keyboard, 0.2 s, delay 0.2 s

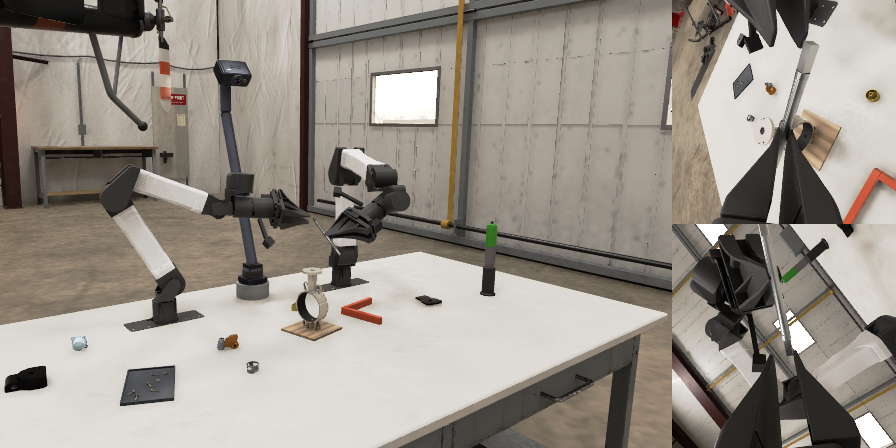R -81 247 1508, 95 6 32, -20 88 42, 19. L -13 281 1469, -71 54 -45, 21 77 60, 8. Camera 511, 0 17 99, 100 -2 0

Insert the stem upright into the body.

R> f2 w1 j1 L> x8
